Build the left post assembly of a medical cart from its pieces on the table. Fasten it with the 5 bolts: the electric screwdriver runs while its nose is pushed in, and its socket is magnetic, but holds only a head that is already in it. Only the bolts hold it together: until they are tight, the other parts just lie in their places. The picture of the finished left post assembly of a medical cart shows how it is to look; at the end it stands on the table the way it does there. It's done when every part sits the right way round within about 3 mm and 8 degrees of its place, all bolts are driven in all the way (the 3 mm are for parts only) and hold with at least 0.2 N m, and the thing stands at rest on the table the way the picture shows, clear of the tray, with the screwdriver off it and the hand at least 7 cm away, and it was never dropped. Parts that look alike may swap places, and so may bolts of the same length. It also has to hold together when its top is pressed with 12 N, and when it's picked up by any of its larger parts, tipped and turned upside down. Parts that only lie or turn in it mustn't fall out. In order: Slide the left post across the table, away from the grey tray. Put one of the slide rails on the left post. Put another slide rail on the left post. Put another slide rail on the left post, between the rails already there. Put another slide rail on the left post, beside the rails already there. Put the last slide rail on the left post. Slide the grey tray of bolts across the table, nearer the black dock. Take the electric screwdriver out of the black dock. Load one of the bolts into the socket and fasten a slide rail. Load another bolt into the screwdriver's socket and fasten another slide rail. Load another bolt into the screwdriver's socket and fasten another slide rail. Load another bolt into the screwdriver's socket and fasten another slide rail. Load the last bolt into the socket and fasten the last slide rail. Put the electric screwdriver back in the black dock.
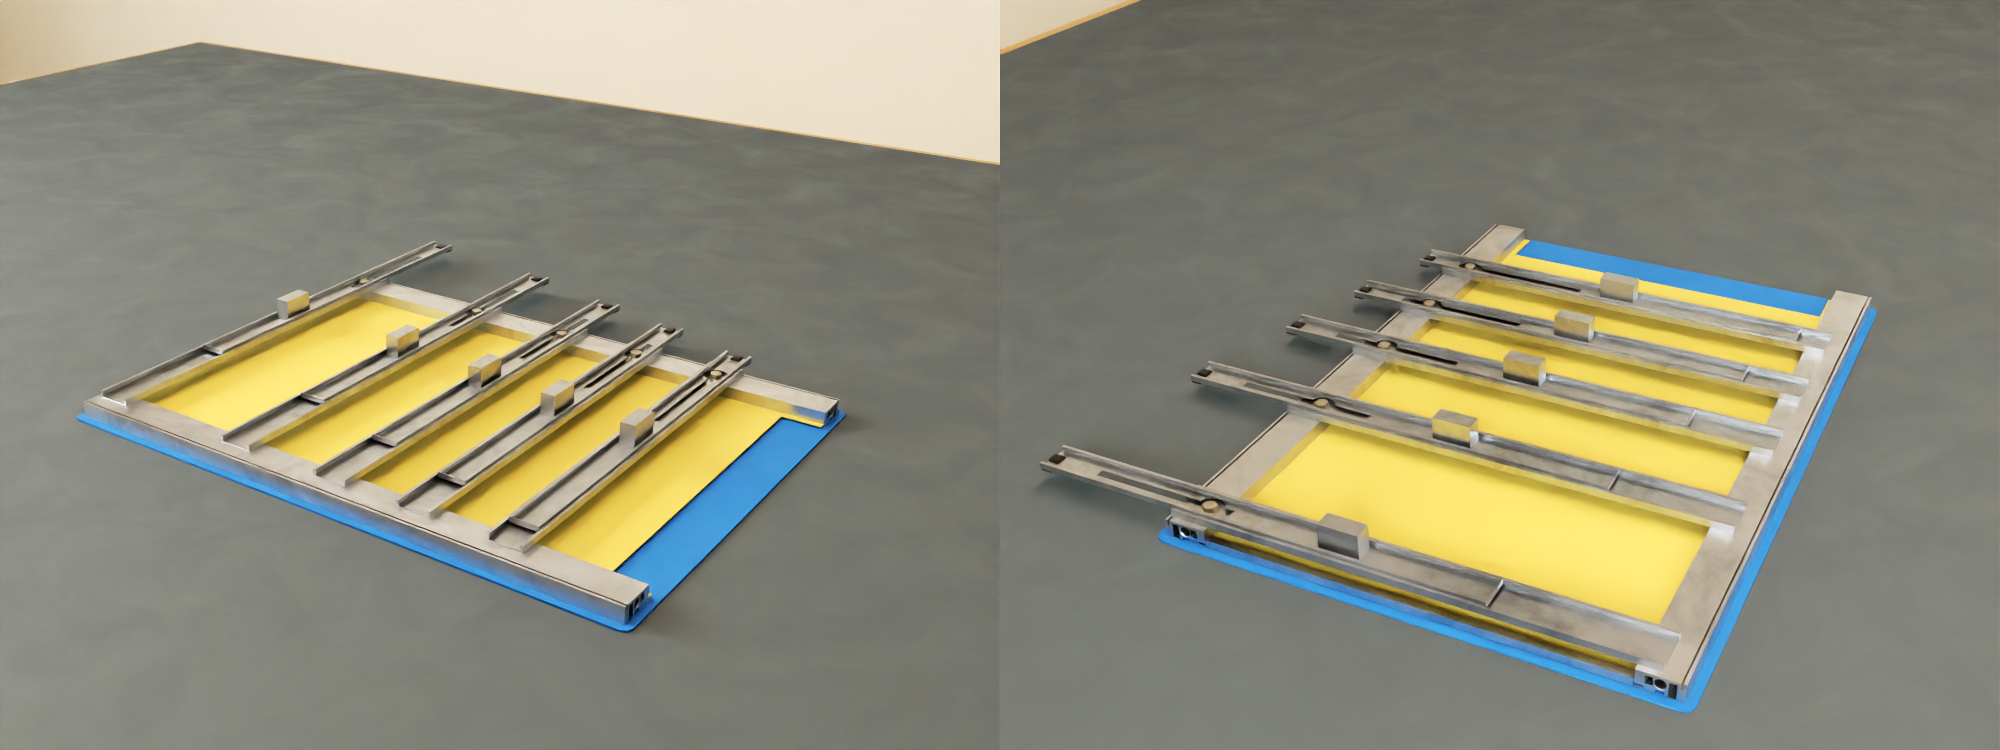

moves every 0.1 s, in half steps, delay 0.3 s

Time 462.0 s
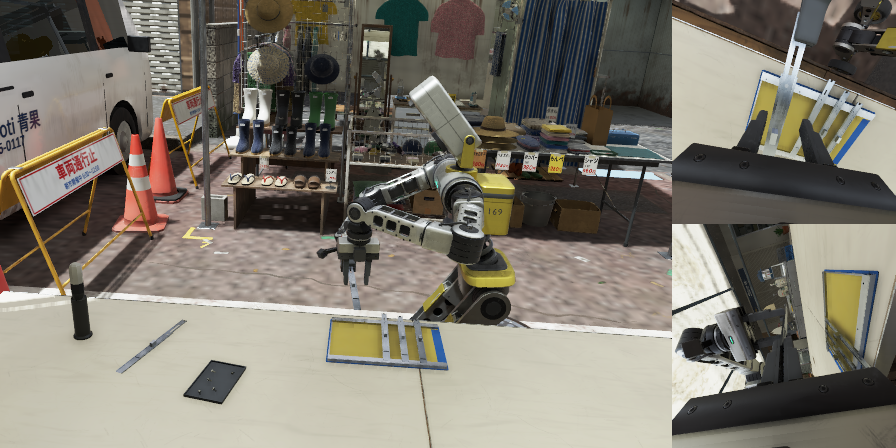C520 R516670638507500400501600500003e537656759 L518672616500600503600500508046e582625581

L500500500502500500468
hold
hold
hold
hold
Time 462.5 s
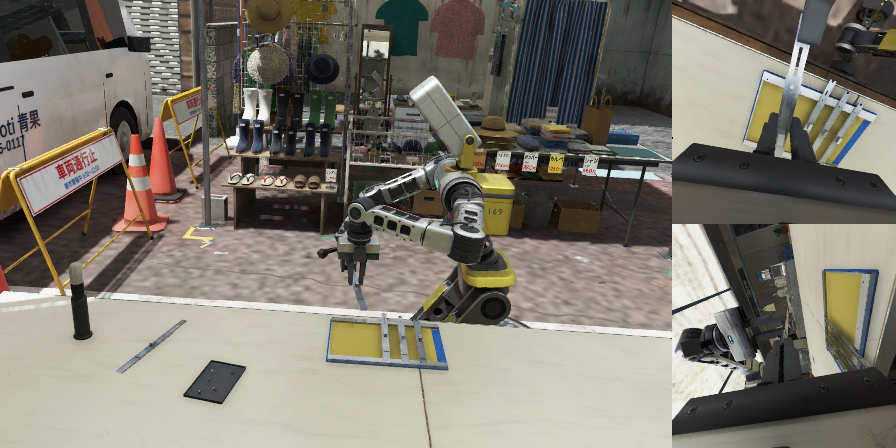C520 R517670638507500400501600500003e537656759 L518672616499600503600500509018e582625581

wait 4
R498500500500500500537
hold
R498500500
hold
hold
R500500502
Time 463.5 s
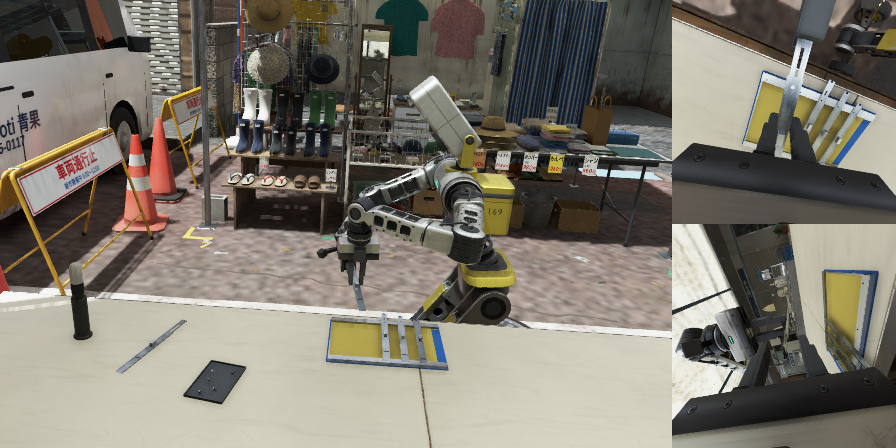C520 R516670638507500400501600500040e537656759 L518672616500600504600500508018e582625581

R500500506
R499502516
R499502530
R496500550e496494546
R496500566
R496500568
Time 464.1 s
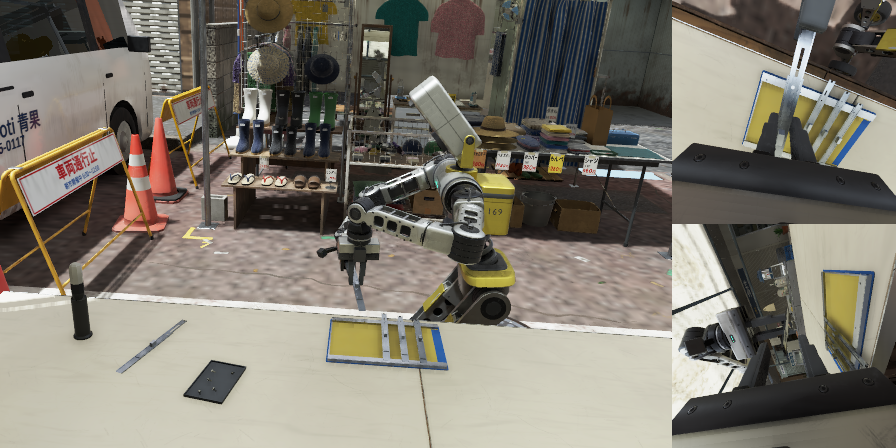C520 R516670642507500400501600500040e537656763 L518672616500600504600500508018e582625581

R494500562
R494498548
R497498532
R499498518
hold
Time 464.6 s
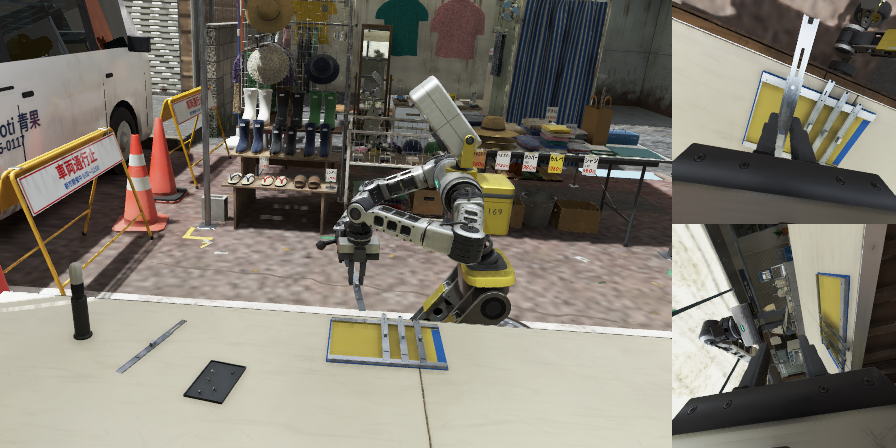C520 R515670658507500400501600500040e538655778 L518672616500600504600500508018e582625581

hold
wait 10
L502502500
L506508496498502500500
L514518492498504500500
L523532485498506500500
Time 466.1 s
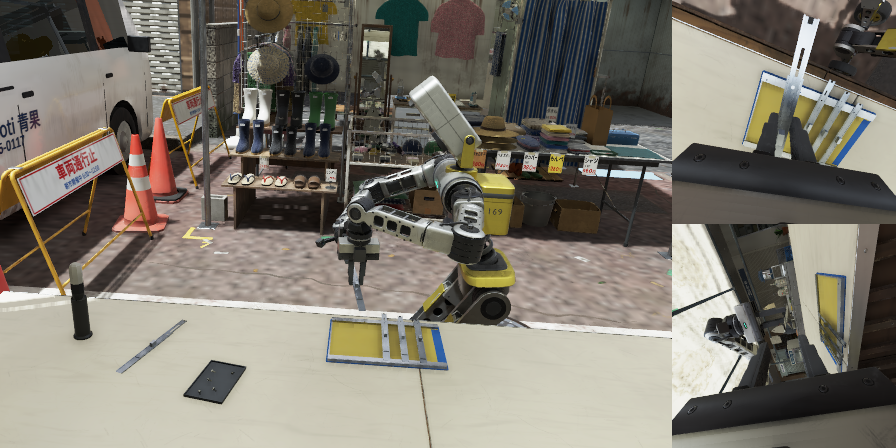C520 R514670661507500400501600500040e538654780 L518672616500600504600500508018e582625581

L529546477498508500500
L535554471498510500500
L539560469498510500500
L535560473498508500500
L529558481500506500500
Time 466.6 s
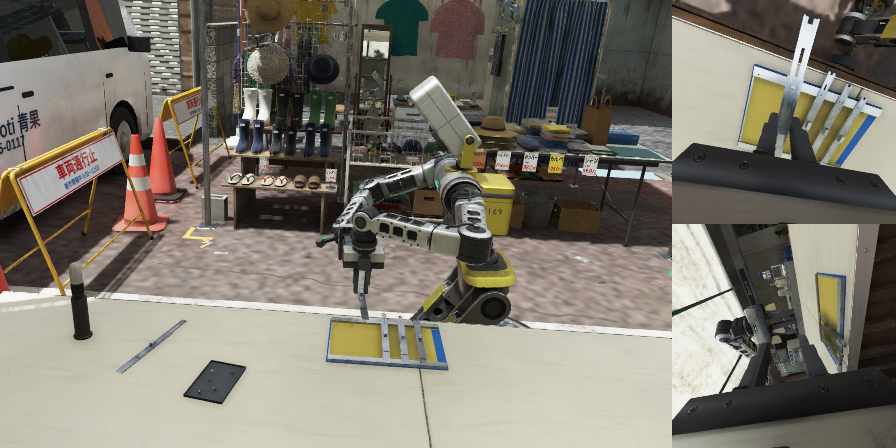C520 R514670661507500400501600500040e538654780 L525682611500600502600500502018e590624579

L519552485500504500500
L510544488498504500500
L504530492
L500518498500500500500
hold
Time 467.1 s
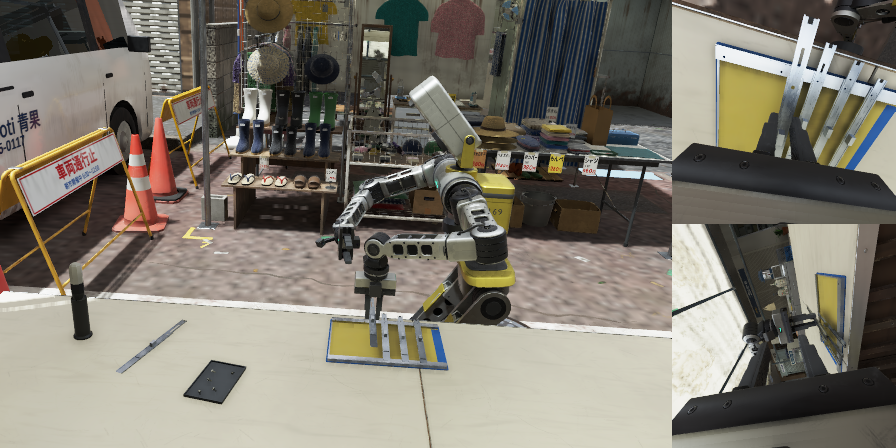C520 R514670661507500400501600500040e538654780 L531696606500600501600500496018e596623579

hold
hold
hold
hold
L500500500
hold
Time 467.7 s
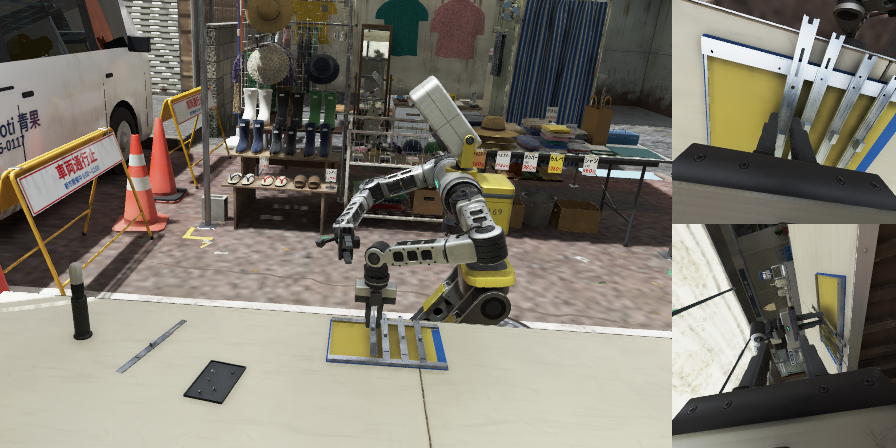C520 R514670661507500400501600500040e538654780 L532700605500600501600500496018e596624579

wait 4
L498500500
L496502504
L492506508
L488508512
L484512513
L481514515
L486514514
L490512510
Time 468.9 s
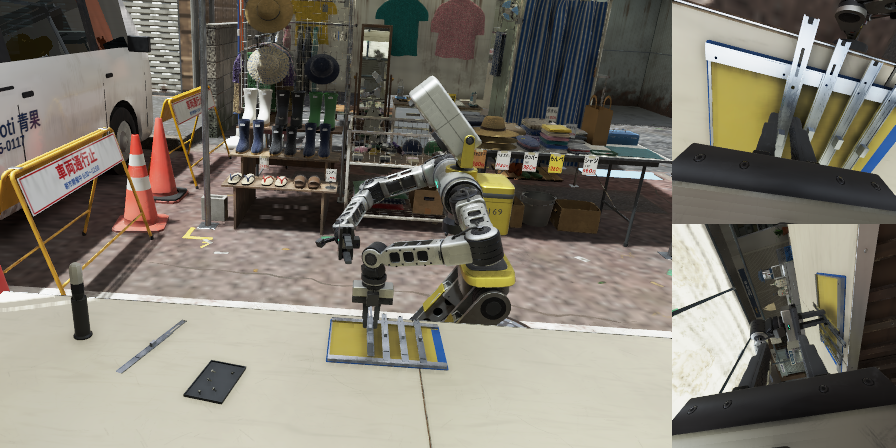C520 R514670661507500400501600500040e538654780 L528702608500600501600500496018e592625579

L494510504
hold
L500504500
hold
hold
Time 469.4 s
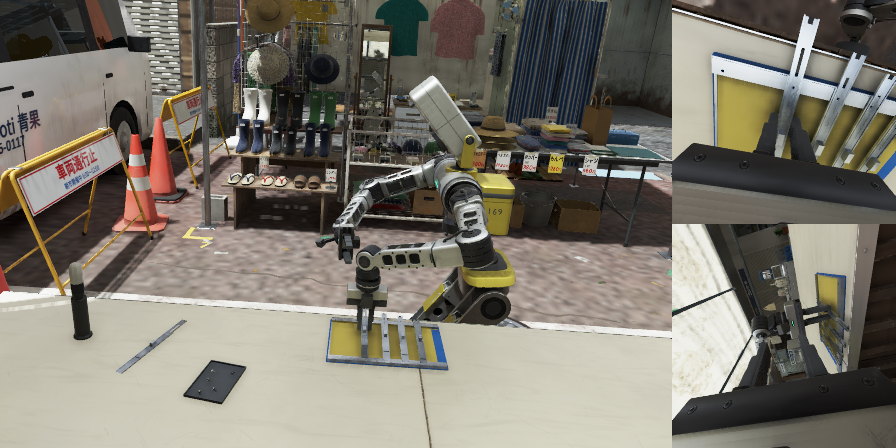C520 R514670661507500400501600500040e538654780 L526704610500600501600500496018e588627580

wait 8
L502502498
hold
L500504500
L500506500
L500508500
L500500500
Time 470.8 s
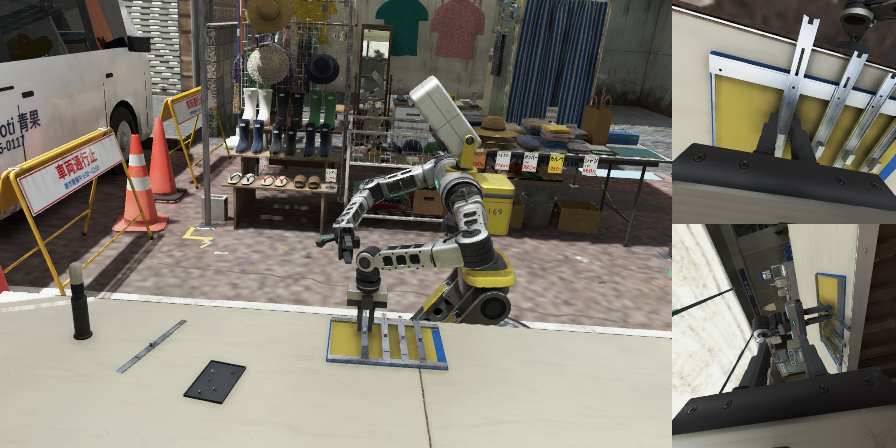C520 R515670661507500400501600500040e538654780 L527705609500600500600500496018e588627580

hold
hold
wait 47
L500500500500500500515
hold
hold
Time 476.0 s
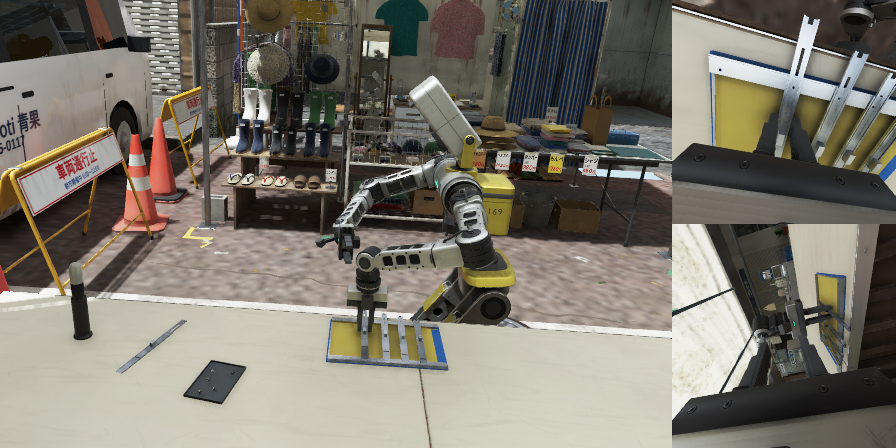C520 R514670661507500400501600500040e538654780 L527705609500600500600500496018e588627580

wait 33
L500498500
L500490500
L496476498500502500500
L490464494500506500500
L480456485500508500500
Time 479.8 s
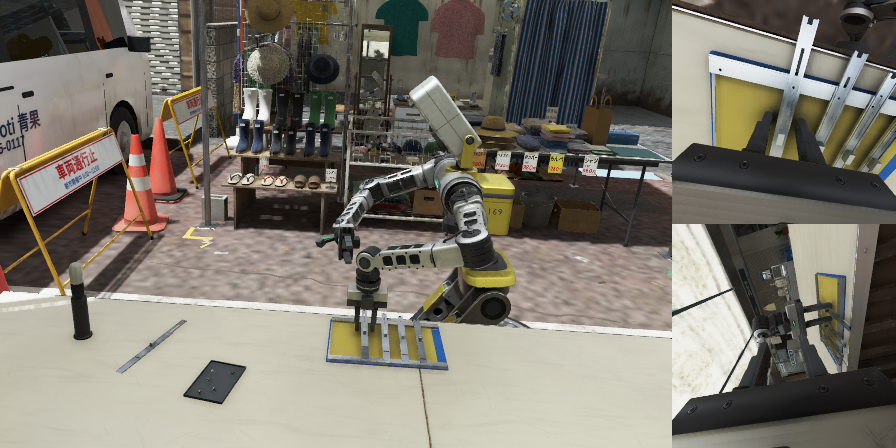C520 R514670661507500400501600500040e538654780 L527704609500600500600500496033e588627580

L469452477500514500500
L459450469500518500500
L451452460500522500500
L449456456500524500537
L455460460500522500500
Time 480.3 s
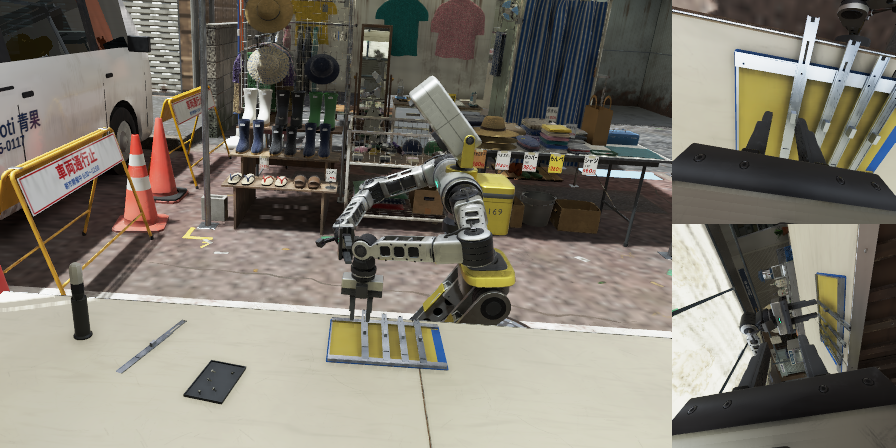C520 R514670661507500400501600500040e538654780 L520692604500600500599500486033e587626580

L463468469500516500500
L475478479498512500500
L484488487498508500500
L494496492
hold
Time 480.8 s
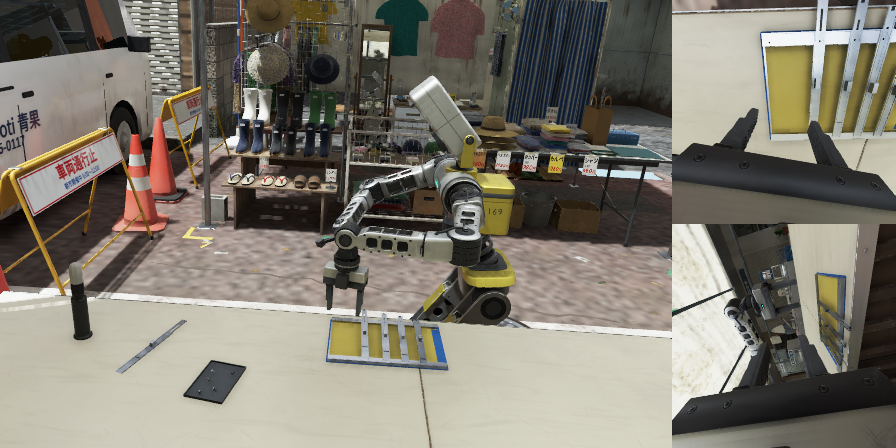C520 R514670661507500400501600500040e538654780 L509683595500600501595500468070e580627581

hold
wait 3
B502500500
B509500500
B518500500
B527500500
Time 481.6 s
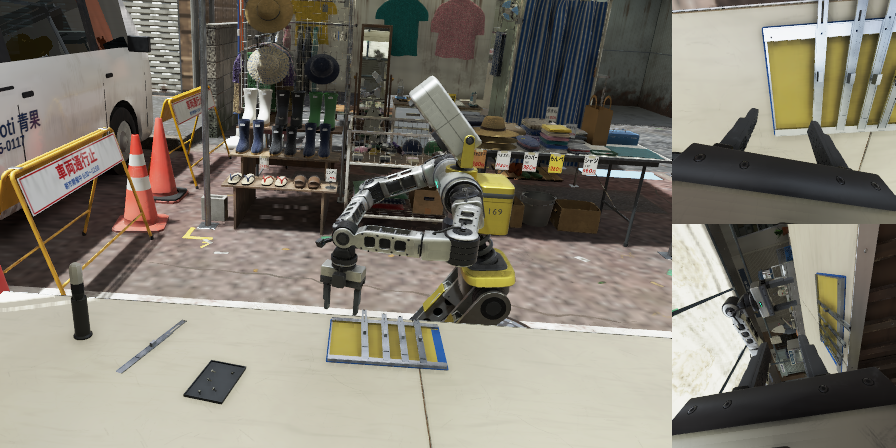C520 R514670661507500400501600500040e538654780 L508682594500600500594500467070e579627581

B535500500
B543500500
B550500501
B556500501
B560500500
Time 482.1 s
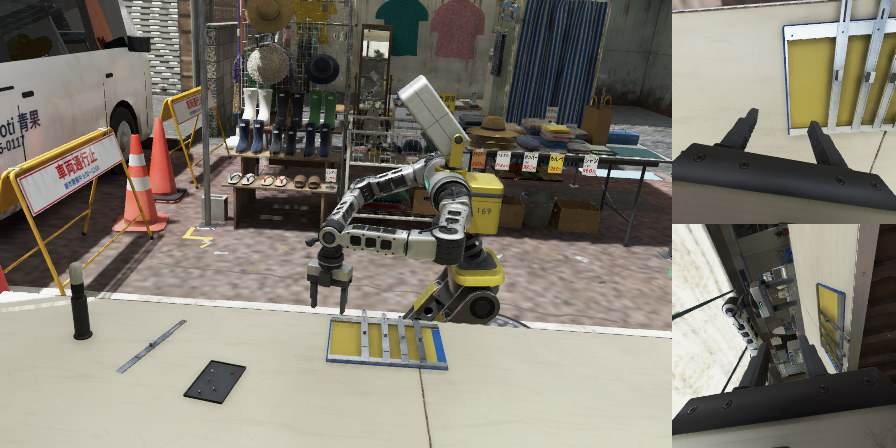C520 R501670661507500400501600500040e522654781 L495682595500600500594500467070e564627582

B564500500
B567500500
L498500500 B569500501
B569500501
B568500500
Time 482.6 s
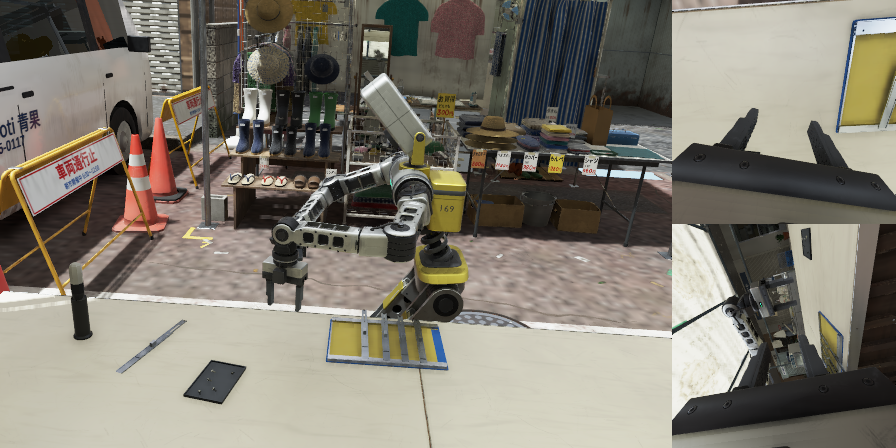C520 R469670663508500400501600500040e488654782 L463682596500600500594500467070e530627584

B567500500
B564500500
B560500501
B554500500
B548500500
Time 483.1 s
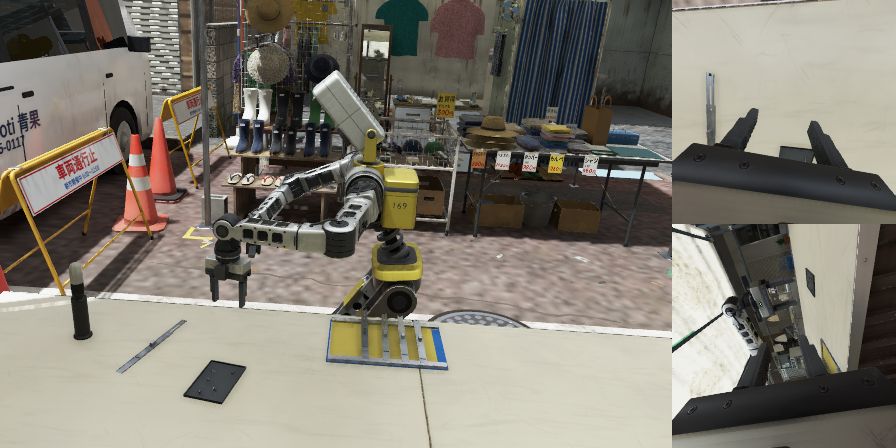C520 R431670664508500400501600500040e451654784 L425682598500600500594500467070e493627585

B541500500
B534500501
B526500500
B517500500
B508500500
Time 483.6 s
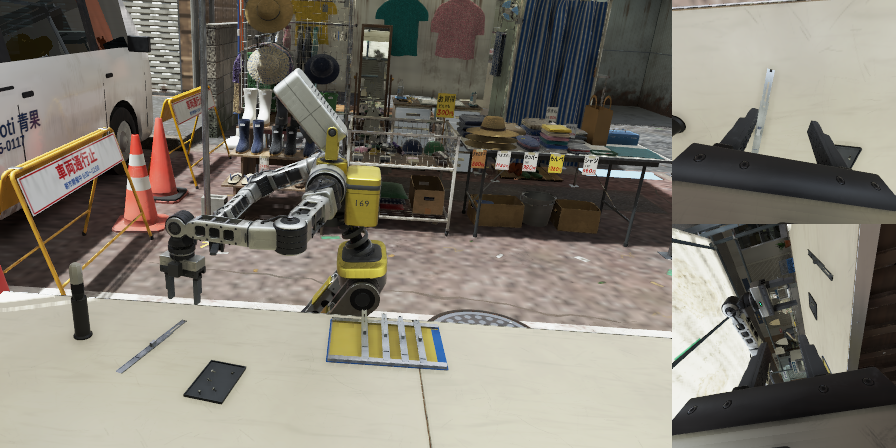C520 R403670665508500400501600500040e426654785 L397682599500600500595500467070e468627587

hold
hold
hold
hold
hold
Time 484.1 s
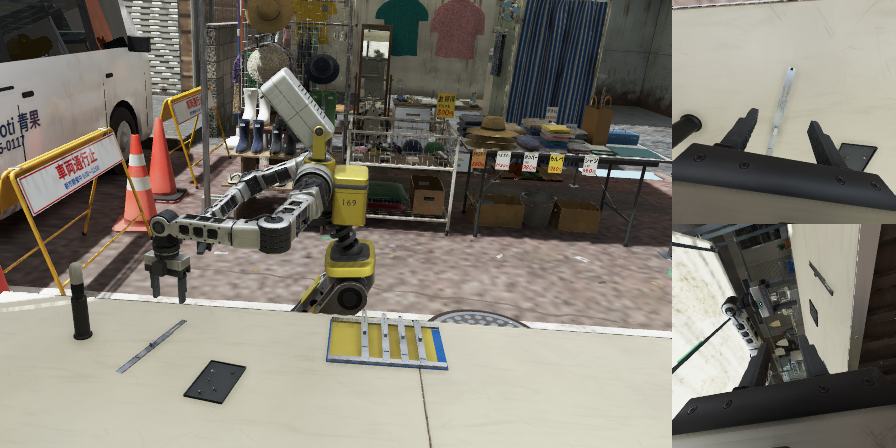C520 R399670666508500400501600500040e422654785 L393682599500600500595500467070e464627587

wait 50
L498504496500500500476
L496514490
L491528478
L487542464500502500500
L486554455
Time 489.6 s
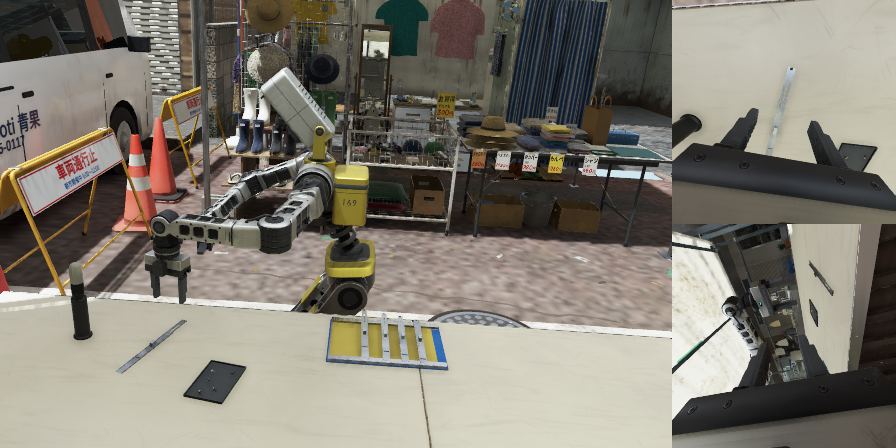C520 R398670666508500400501600500040e422654785 L392683598500600500595500467052e464627587

L482562453500502500500
L483562459
L487554470
L493540482500502502500
L496530494
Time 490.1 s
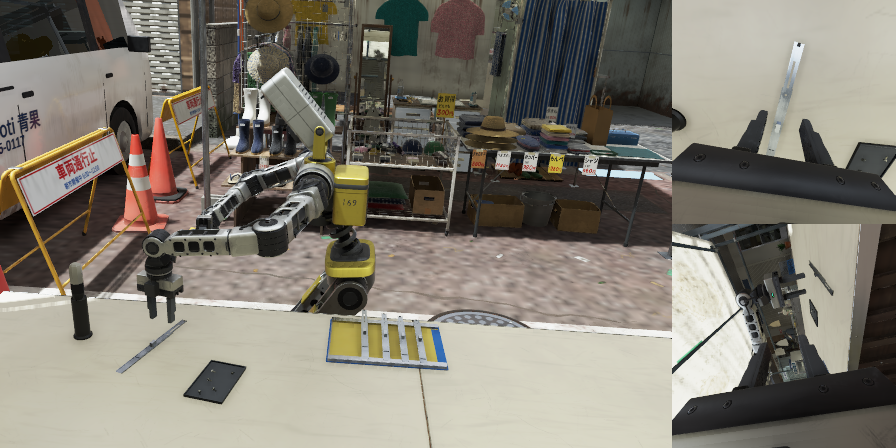C520 R398670666508500400501600500040e422654785 L389696588501600501594500466046e459631588

L498522498
L498514500
L498508500
hold
hold
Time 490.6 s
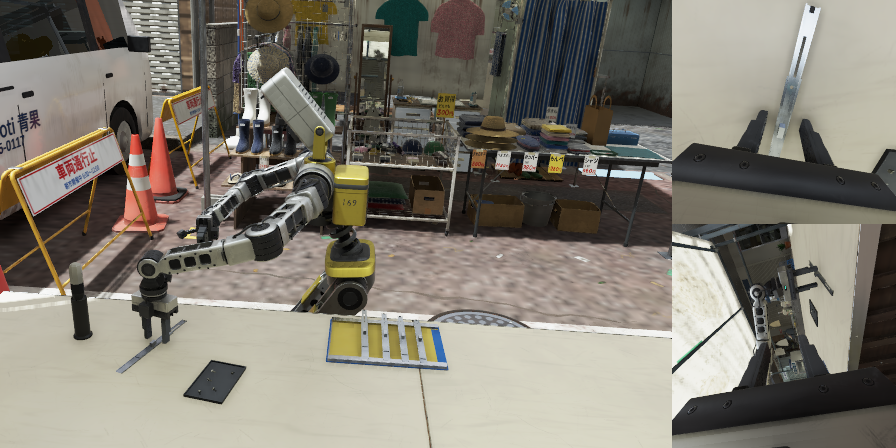C520 R398670666508500400501600500040e422654785 L387706585500600501594500465046e457633590

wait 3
L500502500
L500504500
L500506500
L502506500
L502508500
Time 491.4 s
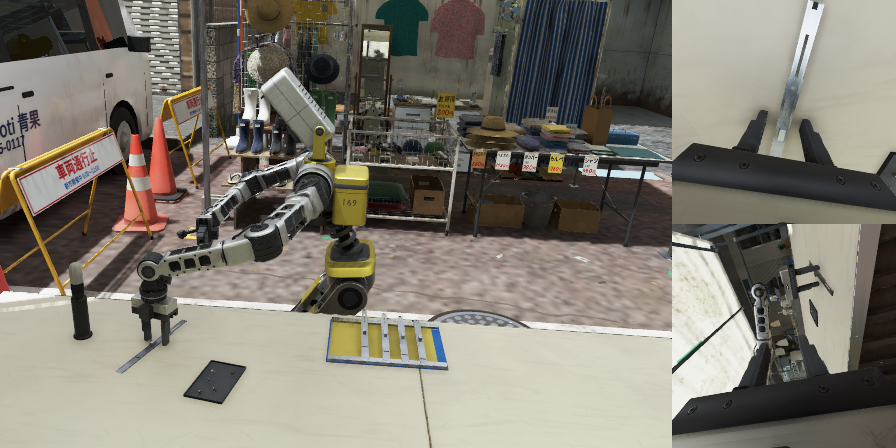C520 R398670666508500400501600500040e422654785 L387707585500600500594500465046e457634590

L502508500
L500500500
hold
L500500500
hold
hold
